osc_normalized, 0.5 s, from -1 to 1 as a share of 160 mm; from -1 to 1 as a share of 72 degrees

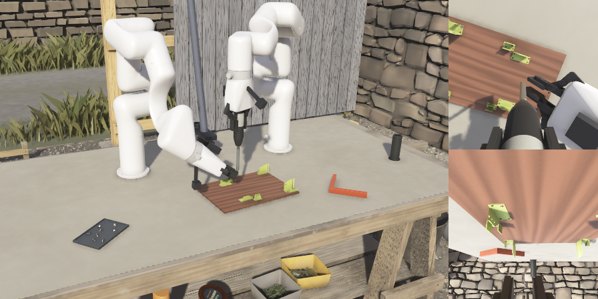R 430 -92 109, 1 82 -58, -100 1 0, 16. L 428 -60 280, 0 0 -100, 39 -92 0, 34. Camera 1772 -748 765, -84 40 -36, 43 91 1

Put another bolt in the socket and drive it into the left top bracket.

[-0.012, -0.030, 0.009, -0.007, -0.001, 0.000, 0.64, -0.047, 0.101, -0.009, 0.001, -0.001, 0.070, 0.55]
